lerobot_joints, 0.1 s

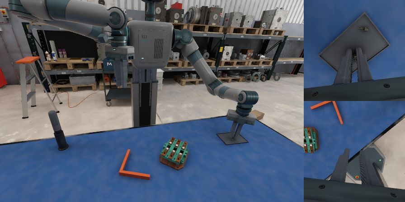R joints 113 50 -105 131 -78 82 127, 456 -228 338, 0 0 -100, -77 -64 0, 24. L joints 24 33 -17 92 -142 106 159, 578 395 17, 0 0 -100, 60 80 0, 11. Torso joints 773. Base. Camera 1069 -253 551, -86 24 -44, 25 97 4
{"right_j1.pos": 112.5, "right_j2.pos": 50.4, "right_j3.pos": -105.2, "right_j4.pos": 130.6, "right_j5.pos": -77.6, "right_j6.pos": 82.4, "right_j7.pos": 127.4, "right_grip.pos": 19, "left_j1.pos": 24.4, "left_j2.pos": 33.1, "left_j3.pos": -16.7, "left_j4.pos": 91.9, "left_j5.pos": -141.8, "left_j6.pos": 105.9, "left_j7.pos": 158.7, "left_grip.pos": 8, "t1.pos": 772.6, "forward.pos": 0.0, "left.pos": 0.0, "turn_left.pos": 0.0}

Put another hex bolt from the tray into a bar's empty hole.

{"right_j1.pos": 112.5, "right_j2.pos": 50.5, "right_j3.pos": -105.2, "right_j4.pos": 130.6, "right_j5.pos": -77.6, "right_j6.pos": 82.4, "right_j7.pos": 127.4, "right_grip.pos": 19, "left_j1.pos": 24.6, "left_j2.pos": 34.1, "left_j3.pos": -16.6, "left_j4.pos": 95.0, "left_j5.pos": -140.1, "left_j6.pos": 106.8, "left_j7.pos": 156.5, "left_grip.pos": 0, "t1.pos": 772.6, "forward.pos": 0.0, "left.pos": 0.1, "turn_left.pos": 0.0}
